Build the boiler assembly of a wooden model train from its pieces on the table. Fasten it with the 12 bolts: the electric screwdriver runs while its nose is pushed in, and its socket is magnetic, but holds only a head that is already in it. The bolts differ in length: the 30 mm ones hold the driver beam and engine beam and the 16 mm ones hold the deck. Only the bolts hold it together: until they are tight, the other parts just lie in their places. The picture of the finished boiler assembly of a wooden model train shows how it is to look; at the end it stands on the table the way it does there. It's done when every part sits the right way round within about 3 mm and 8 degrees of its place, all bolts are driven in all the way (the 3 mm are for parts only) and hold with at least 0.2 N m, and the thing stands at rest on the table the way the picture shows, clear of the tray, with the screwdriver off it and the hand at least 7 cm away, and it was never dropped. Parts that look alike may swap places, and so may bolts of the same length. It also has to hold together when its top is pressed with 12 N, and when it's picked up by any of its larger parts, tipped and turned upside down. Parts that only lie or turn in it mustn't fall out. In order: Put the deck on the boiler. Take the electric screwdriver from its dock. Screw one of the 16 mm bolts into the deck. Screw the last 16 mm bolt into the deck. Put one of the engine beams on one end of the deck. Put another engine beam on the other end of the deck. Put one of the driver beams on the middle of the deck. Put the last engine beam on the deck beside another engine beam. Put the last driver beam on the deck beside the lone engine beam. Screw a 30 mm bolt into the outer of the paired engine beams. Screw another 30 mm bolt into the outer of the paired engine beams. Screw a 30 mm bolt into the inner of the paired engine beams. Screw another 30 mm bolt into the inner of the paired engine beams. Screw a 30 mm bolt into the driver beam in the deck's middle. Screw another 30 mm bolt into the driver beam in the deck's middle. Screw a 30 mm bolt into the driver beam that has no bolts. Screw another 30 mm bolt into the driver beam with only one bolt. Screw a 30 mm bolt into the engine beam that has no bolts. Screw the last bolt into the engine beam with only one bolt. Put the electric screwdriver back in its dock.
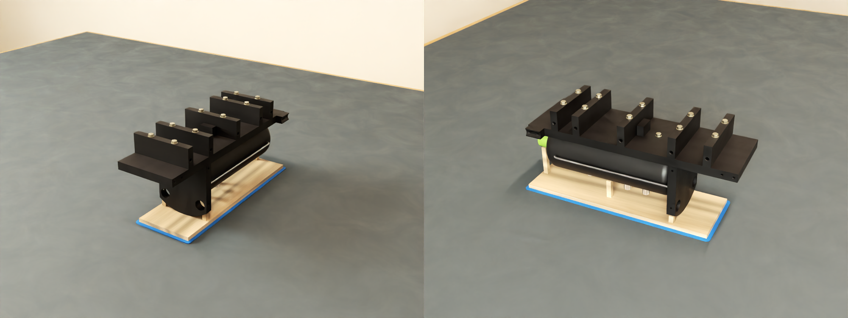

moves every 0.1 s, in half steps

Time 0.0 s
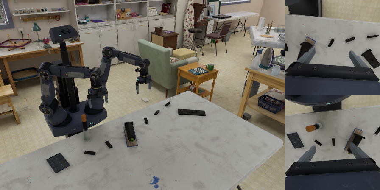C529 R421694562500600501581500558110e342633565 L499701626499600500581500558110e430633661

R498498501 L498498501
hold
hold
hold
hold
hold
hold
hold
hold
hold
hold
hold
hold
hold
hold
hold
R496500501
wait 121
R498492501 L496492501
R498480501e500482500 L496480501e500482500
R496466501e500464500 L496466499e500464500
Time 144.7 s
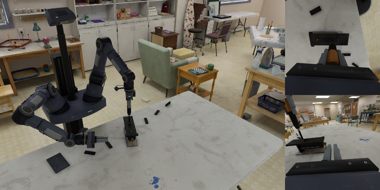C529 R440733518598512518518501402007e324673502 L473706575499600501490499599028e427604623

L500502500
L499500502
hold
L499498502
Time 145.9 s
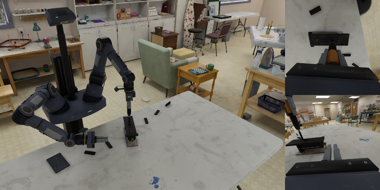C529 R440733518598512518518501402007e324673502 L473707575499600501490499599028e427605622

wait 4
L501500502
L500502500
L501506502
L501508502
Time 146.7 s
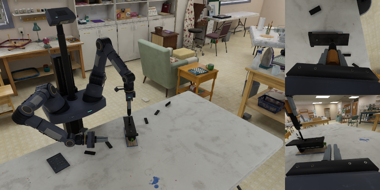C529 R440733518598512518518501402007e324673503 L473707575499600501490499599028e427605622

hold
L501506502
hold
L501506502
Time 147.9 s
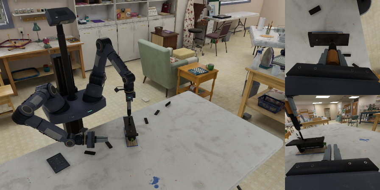C529 R440733518598512518518501402007e324674502 L473708575499600501490499599028e428605621

hold
L501506502
hold
hold
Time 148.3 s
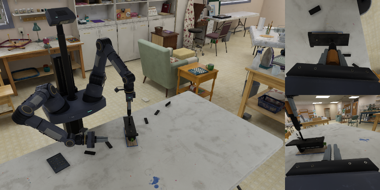C529 R440733518598512518518501402007e324674502 L473708575499600501490498599028e428605621

hold
hold
hold
L501506502
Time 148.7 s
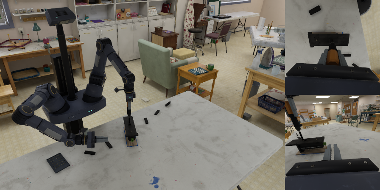C529 R440733518598512518518501402007e324674502 L473708575499600501490498599028e428605621

hold
hold
L499506502
hold
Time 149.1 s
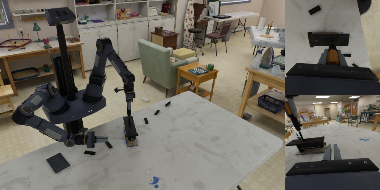C529 R440733518598512518518501402007e324674502 L473709575499600501490499599028e428605621

hold
hold
hold
hold
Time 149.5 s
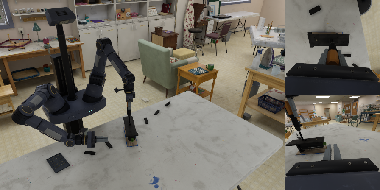C529 R440733518598512518518501402007e324674502 L473709575499600501490499599028e427605621

hold
hold
hold
hold
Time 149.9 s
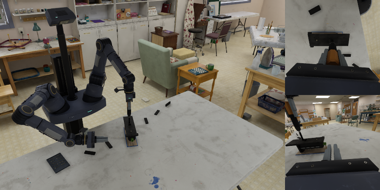C529 R440733518598512518518501402007e324674502 L473709575499600501490499599028e427605621

L499506504
hold
hold
hold
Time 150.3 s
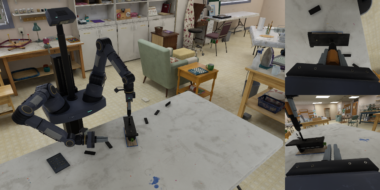C529 R440733518598512518518501402007e324673502 L472709575500600501490499599028e428605621

hold
hold
L501506502
hold
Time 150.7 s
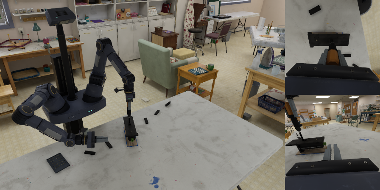C529 R440733518598512518518501402007e324673502 L473709575499600501490499599028e428605621

hold
L499506502
hold
hold
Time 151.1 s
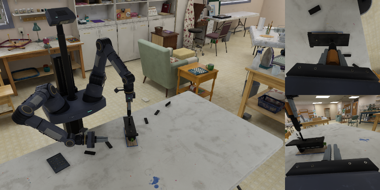C529 R440733518598512518518501402007e324673502 L472709575500600501490499599028e428605621

hold
hold
hold
hold
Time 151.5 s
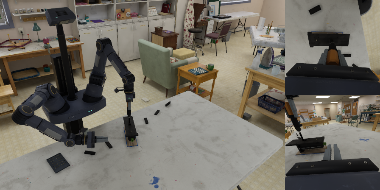C529 R440733518598512518518501402007e324673502 L472709575500600501489499599028e428605621

hold
hold
hold
hold
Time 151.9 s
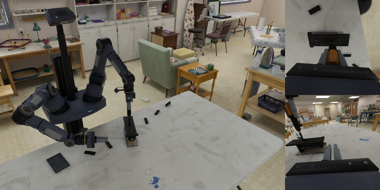C529 R440733518598512518518501402007e324673502 L472709575500600501490499599028e428605621

hold
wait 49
R501498502498500499504 L501504502
R499498502492498500500 L501498502
R497496503486496502514 L501492502
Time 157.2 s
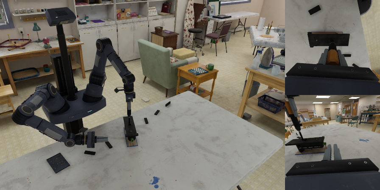C529 R440733518598513518519498402007e324673503 L473709575499600501490499599028e428605621

R495494505471494502500 L501480504
R492494509456492500520 L502468506498502499500
R489496512446488501500 L509456516499510498500
R487502512438484501509 L517456531500522500500
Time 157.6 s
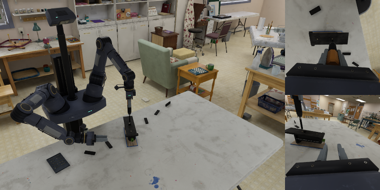C529 R438732519596519520525470408031e323669503 L474703576500600501493499600028e427604625

R485504513436482502500 L531466549500536500500
R483506513436482502508 L544474567500548500500
R481508514436480502500 L552480581500556500500
R482512516438478501507 L555484584500558500500
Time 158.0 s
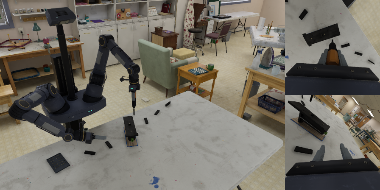C529 R435734522593530521536431437048e321665504 L483697590500600500527500596028e430603637

R479514514438476501500 L552486579502556499500
R479514514440474500508 L546486566502548499500
R479516514440472500500 L533488549500536500500
R479518514442470500507 L519492532500522500500
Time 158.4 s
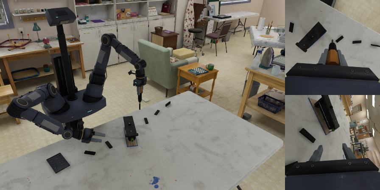C529 R431737525589541522544412483063e319663504 L493695604499600500559500580028e433603644

R477520513444470499500 L508496514499512498500
R477520513444470499507
R477522515444466499500 L498496501
R479522514446464499506
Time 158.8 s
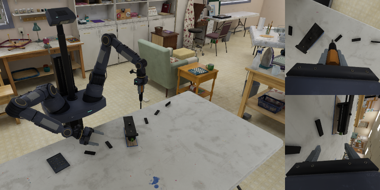C529 R426742527583550524541415533077e318662505 L494695606500600500564500577028e433603645

R481522514446464499500
R479522514446464499500
R479522512448462500500
R479524512448458500500
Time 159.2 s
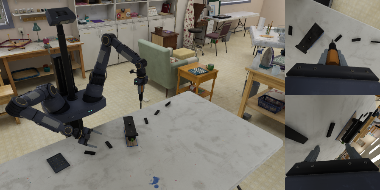C529 R422746530578558524528433569083e319661505 L494694606500600500564500577028e433603645

R479526514448456500500
R479526514452458499505
R482524511454456499500
R484526511452454499500
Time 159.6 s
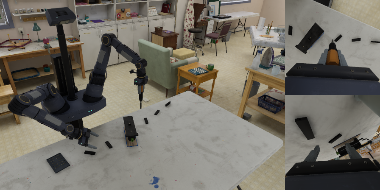C529 R417753532569567525495470595088e323658506 L494694606500600500564500577028e433603645

R488526510458458499497
R488526508465462500500
R490518503475472499500
R494510502485482500500
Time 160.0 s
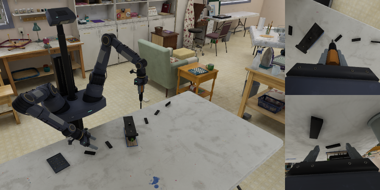C529 R415758534563573525467497594085e328656506 L494695606500600500564500577028e433603645

R496504501492492500500
hold
hold
hold
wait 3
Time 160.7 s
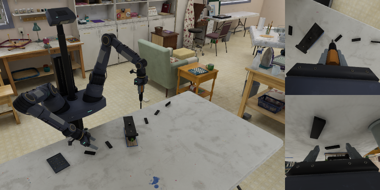C529 R415759534562574524464500593085e329656507 L494695606500600500564500577028e433603645

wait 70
R498496501500502500500
R498486501501506504500
R498474499502512508500
R497456497501524512500
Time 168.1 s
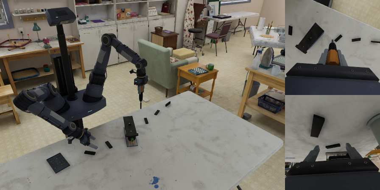C529 R415756533561576522469498595085e330651508 L494694606500600500564500577028e433603645

R495446495503538518500
R493442491502550522500
R490446488503556524500
R490456486502558520500
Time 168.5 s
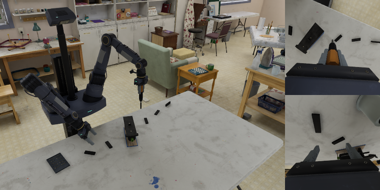C529 R413744531553585503504494600085e341629524 L494695606500600500564500577028e433603645

R491464484499562519500e573422612
R489474484496564516500
R489480484494564514500
R487494483493564510500
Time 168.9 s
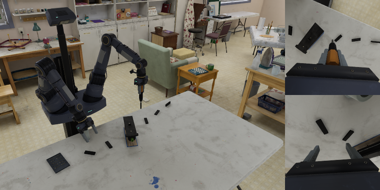C529 R411738528538590479551499586085e355615547 L494695606500600500564500577028e433603645

R489498484490562507500
R487508483487564504500
R487514485485564500500
R488520487482564497500
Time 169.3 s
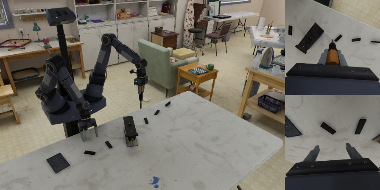C529 R409740524519588457585507552085e365617555 L494695606500600500564500577028e433603645

R488528487480562495500e575538539
R487538489477560492500
R487548489474558491500
R489560491476550490500
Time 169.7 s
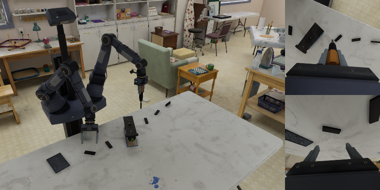C529 R407748521499579438600507507085e382628563 L494695606500600500564500577028e433603645

R491566496478542490500
R491558498485528492500
R493550498490516494500
R498534499495508497500
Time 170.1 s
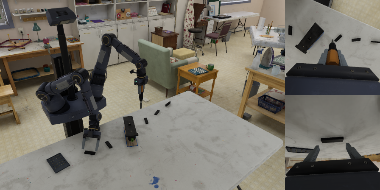C529 R406761520488571431598500483085e395644567 L494695606500600500564500577028e433603645

R498520501
R498512501
R498508499
R498504499
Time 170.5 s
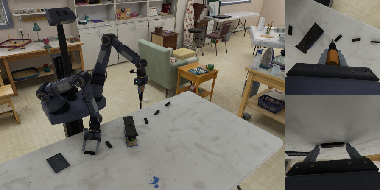C529 R406765520487570430598500481085e397647567 L494695606500600500564500577028e433603645

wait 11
R498500501
hold
hold
R498498501
hold
hold
hold
hold
hold
hold
hold
R498498501500500500475
hold
hold
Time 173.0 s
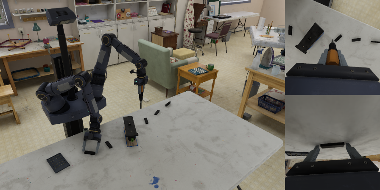C529 R406765520487571430598500482085e397647567 L494695606500600500564500577028e433603645

hold
hold
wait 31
R498492501
R498482501499502498500
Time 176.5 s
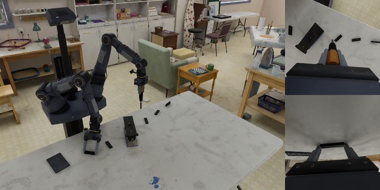C529 R406765520487571430598500481073e396647567 L494695606500600500564500577028e433603645

R498468501500506492500
R501454502498512484500
R502442501495522474500e475452513
R505438503494532464500
